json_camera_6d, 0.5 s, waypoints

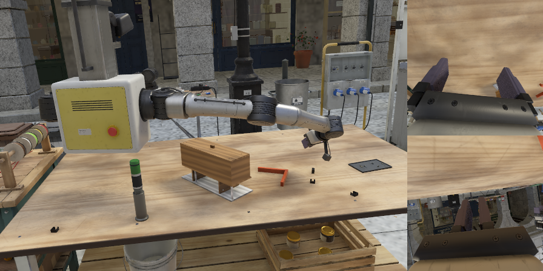R 455 33 1487, -31 39 87, -90 17 -40, 16. L -258 -139 1756, 6 95 30, 99 -2 -15, 94. Base. Camera 629, -6 -95 -30
{"right": {"position": [0.455, 0.033, 1.487], "rotation": [0.304, 0.905, -0.297, -0.901, 0.172, -0.398], "gripper": 0.016}, "left": {"position": [-0.258, -0.139, 1.756], "rotation": [0.139, -0.310, 0.941, 0.988, -0.018, -0.152], "gripper": 0.094}, "base": [0.000, 0.000, 0.000]}

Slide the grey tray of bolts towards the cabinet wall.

{"right": {"position": [0.541, 0.009, 1.497], "rotation": [-0.132, 0.959, -0.251, -0.944, -0.045, 0.327], "gripper": 0.016}, "left": {"position": [-0.258, -0.139, 1.756], "rotation": [0.139, -0.310, 0.940, 0.988, -0.018, -0.152], "gripper": 0.094}, "base": [0.000, 0.000, 0.001]}
